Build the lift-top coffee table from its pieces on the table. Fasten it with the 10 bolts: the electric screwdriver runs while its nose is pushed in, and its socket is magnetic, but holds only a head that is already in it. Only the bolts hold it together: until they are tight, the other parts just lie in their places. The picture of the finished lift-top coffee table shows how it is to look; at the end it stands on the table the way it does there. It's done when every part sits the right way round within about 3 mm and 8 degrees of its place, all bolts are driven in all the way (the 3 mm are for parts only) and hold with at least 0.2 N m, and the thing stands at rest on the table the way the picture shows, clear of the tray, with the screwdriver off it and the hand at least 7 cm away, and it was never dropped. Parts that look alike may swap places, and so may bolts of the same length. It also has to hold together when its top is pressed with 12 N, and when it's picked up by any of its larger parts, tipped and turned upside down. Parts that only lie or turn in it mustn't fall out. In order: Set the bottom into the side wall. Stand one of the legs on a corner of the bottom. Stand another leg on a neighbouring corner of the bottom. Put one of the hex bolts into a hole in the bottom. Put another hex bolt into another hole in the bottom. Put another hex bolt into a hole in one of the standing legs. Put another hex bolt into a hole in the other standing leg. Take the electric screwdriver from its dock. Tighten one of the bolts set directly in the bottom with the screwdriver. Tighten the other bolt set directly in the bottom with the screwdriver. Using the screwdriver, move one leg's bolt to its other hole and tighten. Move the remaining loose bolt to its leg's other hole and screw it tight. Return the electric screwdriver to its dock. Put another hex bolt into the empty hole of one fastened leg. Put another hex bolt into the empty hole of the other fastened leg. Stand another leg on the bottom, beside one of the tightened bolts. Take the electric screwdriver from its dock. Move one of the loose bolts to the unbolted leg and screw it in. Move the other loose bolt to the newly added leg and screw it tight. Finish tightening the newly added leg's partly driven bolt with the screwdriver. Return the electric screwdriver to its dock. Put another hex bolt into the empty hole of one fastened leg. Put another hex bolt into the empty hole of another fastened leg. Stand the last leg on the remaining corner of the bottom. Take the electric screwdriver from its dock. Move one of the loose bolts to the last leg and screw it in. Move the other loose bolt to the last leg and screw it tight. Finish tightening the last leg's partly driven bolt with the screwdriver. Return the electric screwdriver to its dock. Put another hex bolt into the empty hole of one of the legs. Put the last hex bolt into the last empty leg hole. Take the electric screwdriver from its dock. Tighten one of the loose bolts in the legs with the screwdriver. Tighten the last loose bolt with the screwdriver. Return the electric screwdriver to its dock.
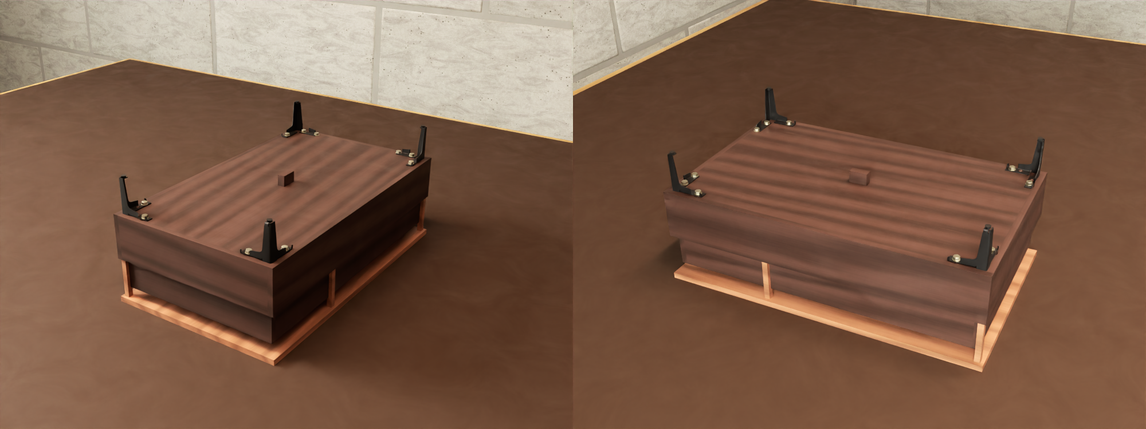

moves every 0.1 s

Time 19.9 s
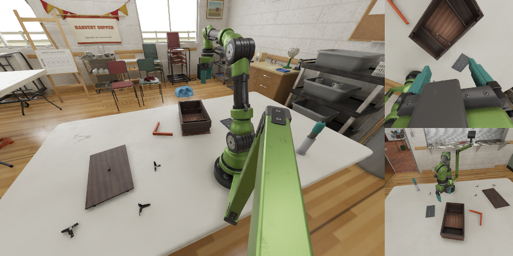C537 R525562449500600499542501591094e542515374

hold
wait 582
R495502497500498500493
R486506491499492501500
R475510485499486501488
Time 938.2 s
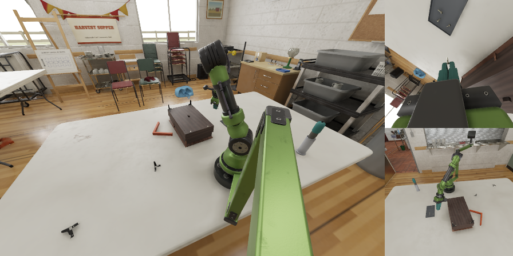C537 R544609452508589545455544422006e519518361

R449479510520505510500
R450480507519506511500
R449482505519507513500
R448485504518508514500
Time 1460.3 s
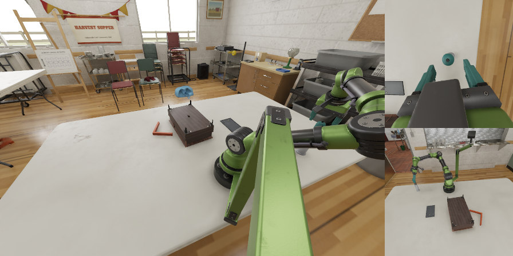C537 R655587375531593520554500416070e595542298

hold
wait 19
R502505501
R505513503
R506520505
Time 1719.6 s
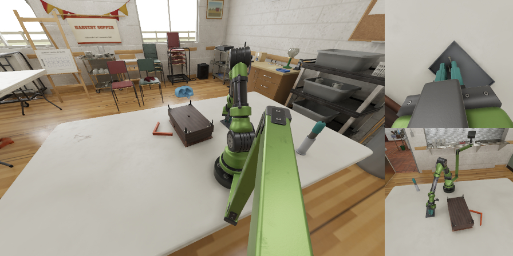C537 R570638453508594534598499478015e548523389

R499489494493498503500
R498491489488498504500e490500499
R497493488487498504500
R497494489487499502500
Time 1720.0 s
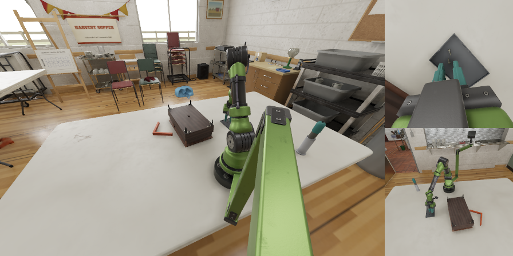C537 R569634449502598518598501481023e545522387

R499496492491500500500
R500499496496500500504
hold
R500500500
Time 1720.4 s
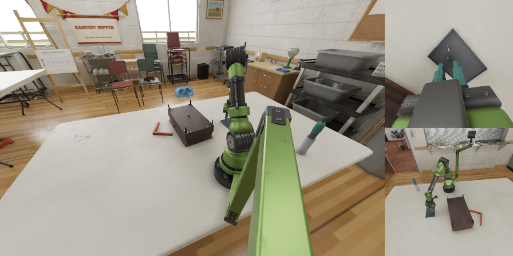C537 R569633447502599512598500481023e544523388

hold
R500500501500500500504
R500500500500500500497
R500500500
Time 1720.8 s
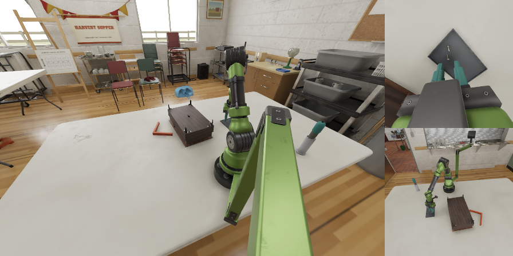C537 R569633447502599512598500481027e544523388

hold
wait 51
R500500500500500500490
R500504500
R500509500499500500486
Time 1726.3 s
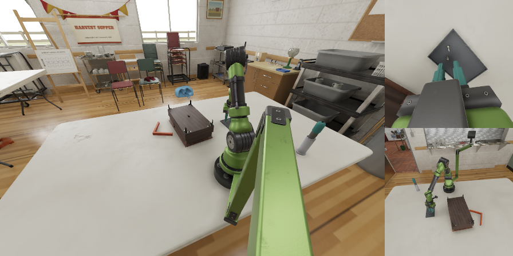C537 R569633447502599512598500481024e544523389

R500512500498499501500
R500512500
R500510500
R500508500
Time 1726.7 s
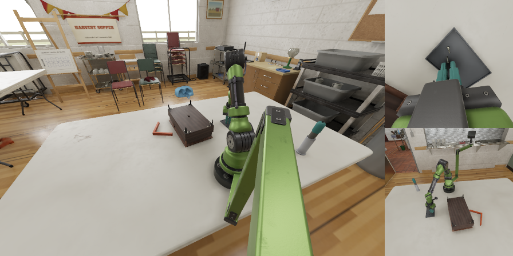C537 R569638447501599510598501482010e545526392

R500505500
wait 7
R500501500500500500490
hold
hold
hold
hold
hold
hold
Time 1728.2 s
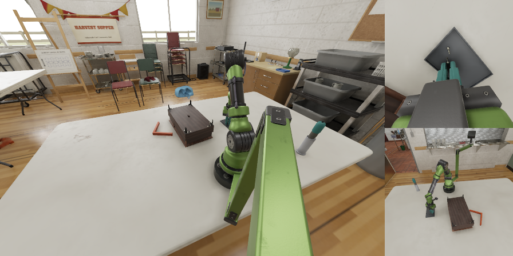C537 R569639447501599510598501482010e545526393

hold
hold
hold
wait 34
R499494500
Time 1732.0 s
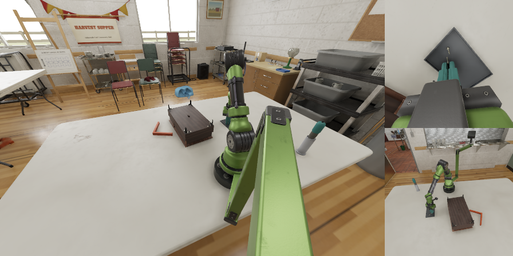C537 R569639447501599510598501482006e545526393

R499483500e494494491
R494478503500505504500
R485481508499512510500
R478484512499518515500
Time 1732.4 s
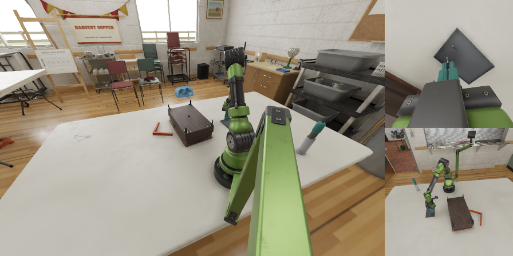C537 R565631449493599510595510470006e544524389

R472486513498522519500
R469486513497524521500e497504504
R468485513496524521500
R467484513496524521500
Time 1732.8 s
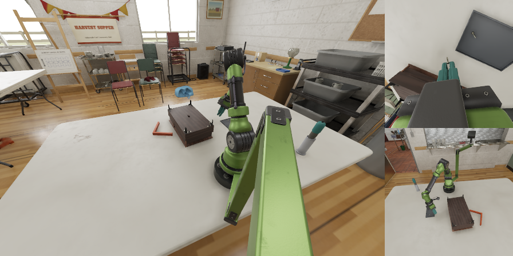C537 R553626454471595512576531443006e544525391

R467485512495523522500
R467485512495523522500
R467485511494522522500e496502502
R467483510493522523500
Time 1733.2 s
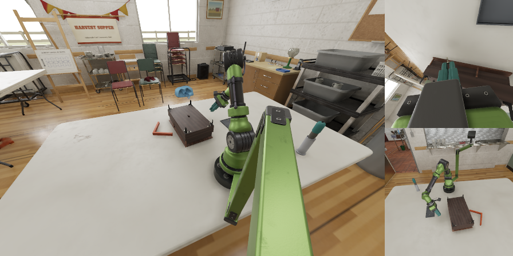C537 R537618460444580520534545417006e544525391

R466482510492521523500e494501501
R465482509492520523500
R464483509492520523500
R463483508491520524500
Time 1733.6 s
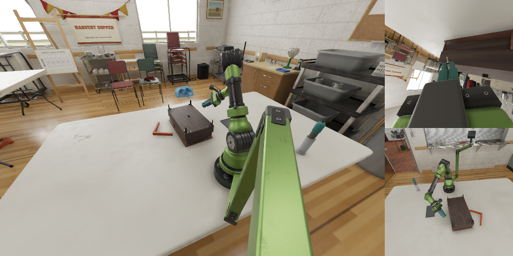C537 R521610464427561532491538408006e541525391

R464482507491519525500
R464481505491518525500
R465481504490518525500
R467485503491517523500
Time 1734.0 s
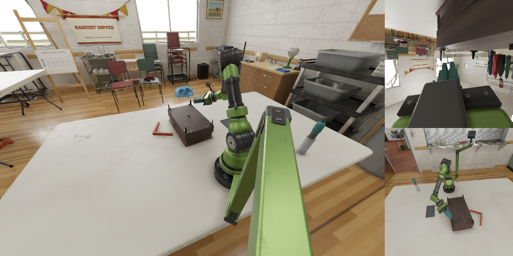C537 R506602466420537546456514411006e539524389

R470490503492515522500
R480501502494510516500
R491514501497505507500e498509512
R498516501
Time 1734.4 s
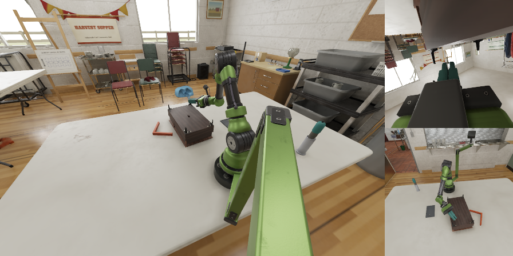C537 R499605467420526554444499417006e536526391

R501509500500500500500
hold
hold
hold
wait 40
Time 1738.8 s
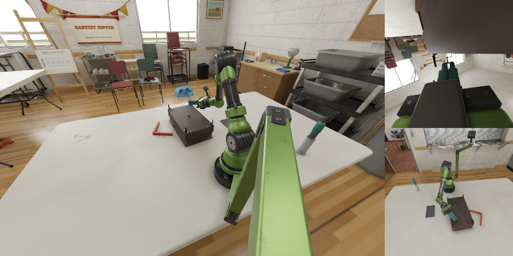C537 R499606467420526554444499417006e536527392

R502501503
R505503507
R507504510500500499500
R507504510
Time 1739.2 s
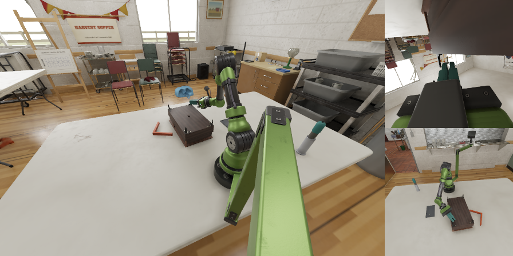C537 R501607470420527554444500417006e537529394

R506505508
R504505505
hold
R500501501
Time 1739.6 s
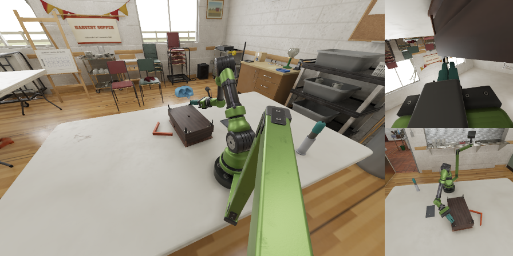C537 R503609472420527554444500417006e537531397

hold
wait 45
R500500500500499500500
hold
R500502500
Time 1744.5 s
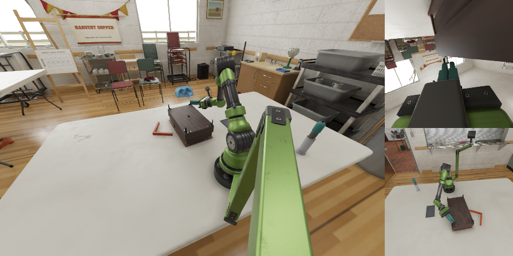C537 R503609472420527553444500417006e537531397

R500503500
R500503500
R500503500
R500503500
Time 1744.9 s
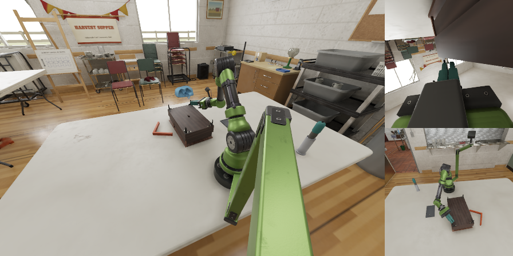C537 R503610472420527553445499417006e537532397

R500504500
R500505500
R499504500
R500503500
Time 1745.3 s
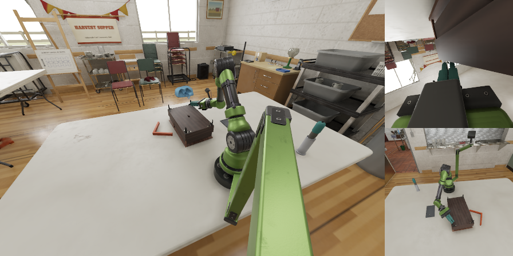C537 R503611472420527553445499417006e537532398

hold
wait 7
R500500500500500500514
R500500500500500500504
hold
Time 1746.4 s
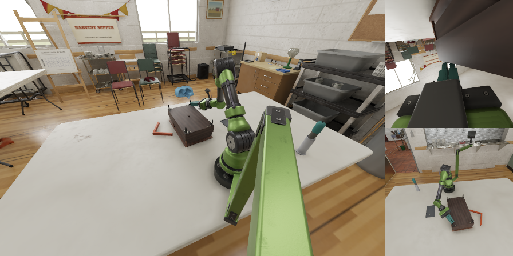C537 R503612472420527553445499417006e537533398

hold
hold
hold
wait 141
R502498499
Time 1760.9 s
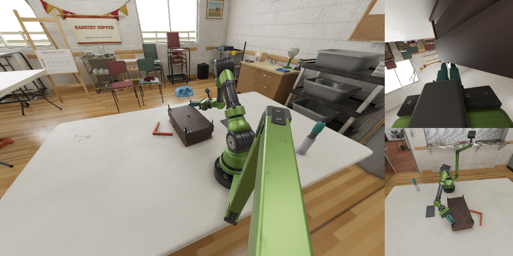C537 R503612472420527553445499417010e537533398

R504494497
R507489497499501499500
R509485498498502499505
R520492498494508497500
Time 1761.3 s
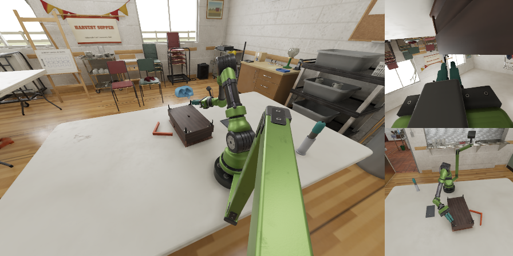C537 R505607471421528554443499418010e538529395

R534506497488515494508
R545513496484520492500
R552515496482523491500
R554517495481524491500
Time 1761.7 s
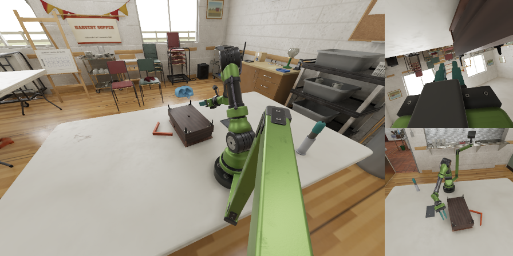C537 R523611469441549565423490437018e539523387

R555518494481524491505
R554517493480524491500
R554516492480524491500
R554515490481524490500
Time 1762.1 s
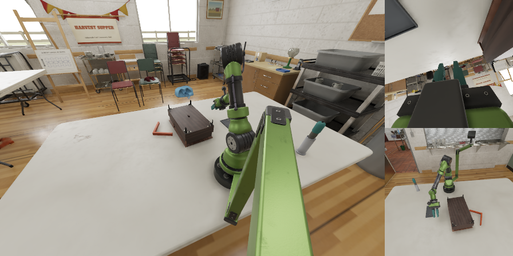C537 R547619466472573562405488472023e539520383

R556514489481524490500
R553514490482523491500
R548516491484521492504
R531520493489514495500
